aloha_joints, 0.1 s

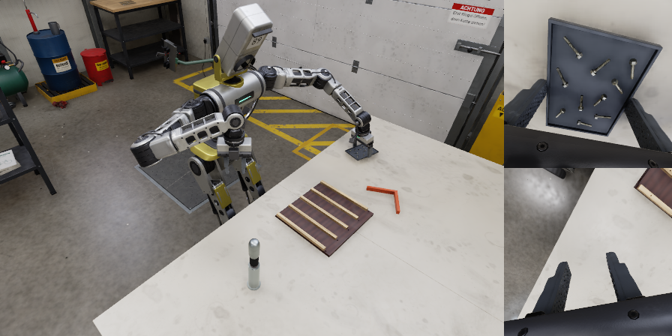R joints 102 72 -76 123 -72 108 -76, 329 -290 308, 0 0 -100, 76 65 0, 44. L joints 75 63 -102 71 -105 62 -94, 477 512 24, 9 25 -96, -94 34 0, 96. Torso joints 399. Base. Camera 929 -897 1011, -51 59 -63, 76 65 0
[1.313, 1.094, -1.775, 1.234, -1.830, 1.078, -1.641, 0.87, 1.780, 1.263, -1.334, 2.153, -1.262, 1.893, -1.324, 0.40, 0.399, 0.000, 0.000, 0.000]

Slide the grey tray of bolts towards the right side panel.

[1.324, 1.094, -1.776, 1.361, -1.881, 1.123, -1.513, 0.78, 1.779, 1.267, -1.334, 2.155, -1.262, 1.892, -1.326, 0.40, 0.400, 0.000, 0.000, 0.000]
